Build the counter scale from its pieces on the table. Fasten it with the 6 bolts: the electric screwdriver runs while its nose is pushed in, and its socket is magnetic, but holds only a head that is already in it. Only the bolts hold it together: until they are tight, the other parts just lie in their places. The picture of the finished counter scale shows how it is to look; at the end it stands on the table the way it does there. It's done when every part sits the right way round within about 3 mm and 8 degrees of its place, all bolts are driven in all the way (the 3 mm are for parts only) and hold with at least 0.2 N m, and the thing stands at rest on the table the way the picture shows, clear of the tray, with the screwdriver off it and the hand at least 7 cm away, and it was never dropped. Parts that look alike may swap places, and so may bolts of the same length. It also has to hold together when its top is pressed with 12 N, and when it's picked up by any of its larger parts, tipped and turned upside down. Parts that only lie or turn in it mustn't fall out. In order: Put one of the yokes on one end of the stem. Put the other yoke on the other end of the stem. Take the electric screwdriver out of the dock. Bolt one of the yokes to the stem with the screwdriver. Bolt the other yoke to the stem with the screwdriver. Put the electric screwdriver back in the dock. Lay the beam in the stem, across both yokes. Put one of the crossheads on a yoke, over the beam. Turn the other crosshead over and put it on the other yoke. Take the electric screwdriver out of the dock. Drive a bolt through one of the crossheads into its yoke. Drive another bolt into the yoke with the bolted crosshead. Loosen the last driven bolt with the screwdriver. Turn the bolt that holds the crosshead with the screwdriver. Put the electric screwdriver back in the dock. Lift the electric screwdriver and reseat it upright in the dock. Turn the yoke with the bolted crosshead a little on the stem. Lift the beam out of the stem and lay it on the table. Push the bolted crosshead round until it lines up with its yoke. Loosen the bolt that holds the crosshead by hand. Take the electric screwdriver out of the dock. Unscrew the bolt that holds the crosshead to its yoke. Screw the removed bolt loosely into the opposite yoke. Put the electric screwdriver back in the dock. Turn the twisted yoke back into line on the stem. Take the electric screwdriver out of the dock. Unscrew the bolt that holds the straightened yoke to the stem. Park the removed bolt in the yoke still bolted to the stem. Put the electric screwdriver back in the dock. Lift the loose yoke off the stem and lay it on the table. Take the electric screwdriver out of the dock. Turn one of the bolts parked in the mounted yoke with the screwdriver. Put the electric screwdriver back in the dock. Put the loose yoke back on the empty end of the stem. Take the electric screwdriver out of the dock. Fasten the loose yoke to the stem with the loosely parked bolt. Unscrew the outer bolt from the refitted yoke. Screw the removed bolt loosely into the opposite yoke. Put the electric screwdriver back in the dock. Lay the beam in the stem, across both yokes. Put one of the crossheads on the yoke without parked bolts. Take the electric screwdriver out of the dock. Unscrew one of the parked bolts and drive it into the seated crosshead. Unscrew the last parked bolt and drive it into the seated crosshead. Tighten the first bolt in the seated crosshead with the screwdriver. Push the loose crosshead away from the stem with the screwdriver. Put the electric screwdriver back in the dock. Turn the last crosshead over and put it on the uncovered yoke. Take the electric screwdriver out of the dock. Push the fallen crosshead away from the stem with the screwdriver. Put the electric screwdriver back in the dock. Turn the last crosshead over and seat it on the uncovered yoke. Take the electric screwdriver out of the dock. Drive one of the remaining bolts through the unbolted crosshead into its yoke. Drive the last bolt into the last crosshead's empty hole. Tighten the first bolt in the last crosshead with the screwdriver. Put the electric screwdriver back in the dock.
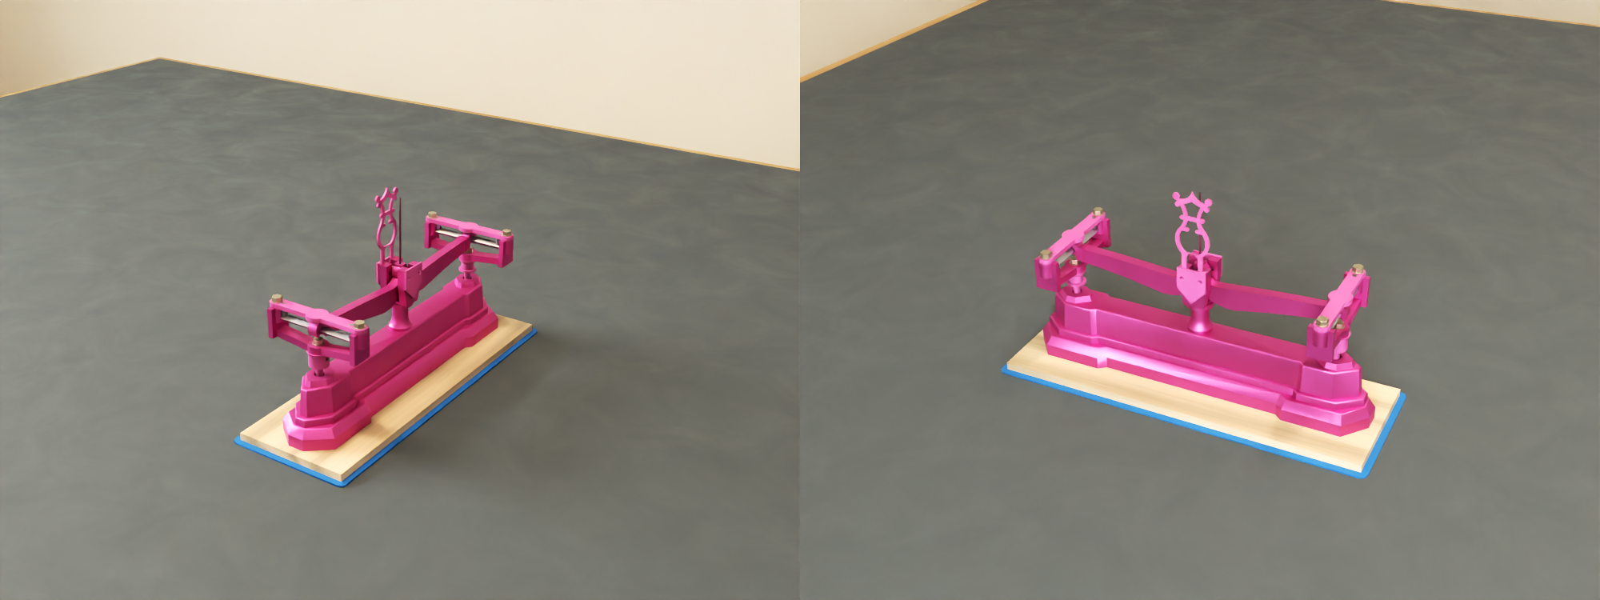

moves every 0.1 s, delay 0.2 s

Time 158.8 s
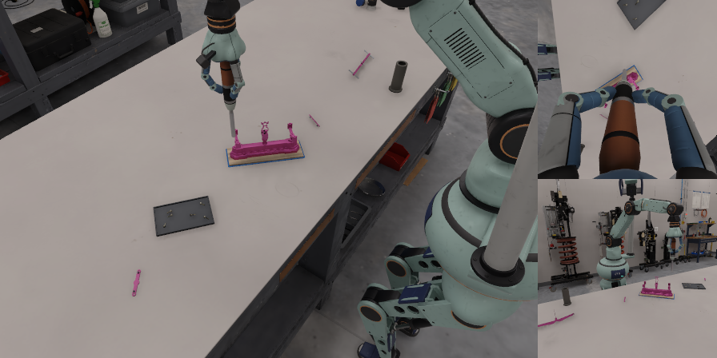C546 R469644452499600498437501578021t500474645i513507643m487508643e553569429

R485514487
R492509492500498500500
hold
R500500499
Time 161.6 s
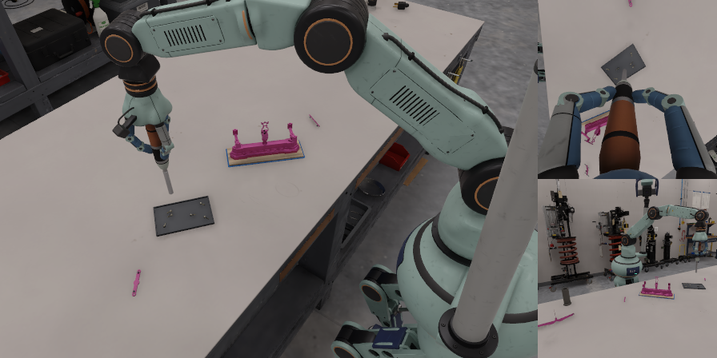C546 R437651412499600499432500573021t500474645i513507643m487508643e522576394

hold
Rt500529484
hold
hold
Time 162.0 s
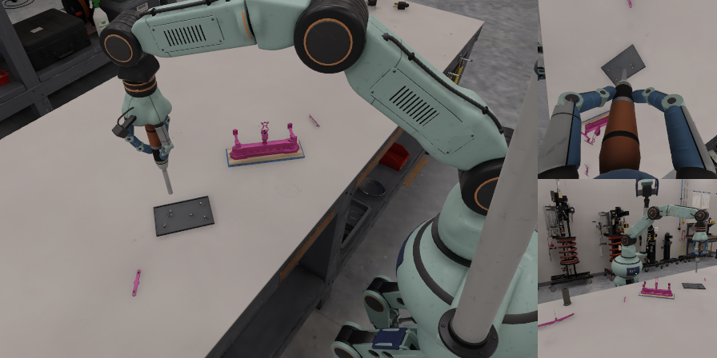C546 R437651412499600499432500573021t500474645i513507643m487508643e522576394

Rt500530483
hold
hold
Rt500529484
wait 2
Rt500530483
R501501501
R501505502
R502510503t500529484
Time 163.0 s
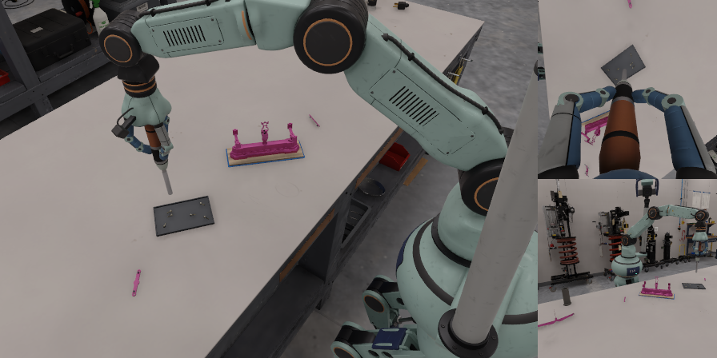C546 R437652412499600499432500573021t500474645i513507643m487508643e522576394

R502515503
R501514503500501500500
R501511503t500530483
R501507503
